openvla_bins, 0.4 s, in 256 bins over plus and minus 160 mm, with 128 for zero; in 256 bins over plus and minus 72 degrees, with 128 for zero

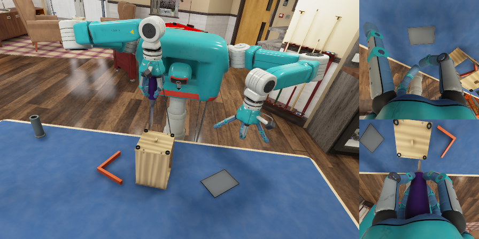R -99 -97 716, -8 82 56, -67 -46 58, 25, tips 0 -20 123, 18 0 123, 0 19 122, -19 0 123. L 225 60 727, -11 83 55, -27 51 -82, 4, tips 0 9 111, 90 0 114, 0 -9 111, -97 0 108. Base. Camera 695, 11 -83 -55

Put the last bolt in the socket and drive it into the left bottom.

128 130 129 128 128 128 20 128 128 128 128 128 128 128 128 128 128 128 128 128 128 128 128 128 128 8 128 128 128 128 128 128 128 128 128 128 128 128 128 128 128
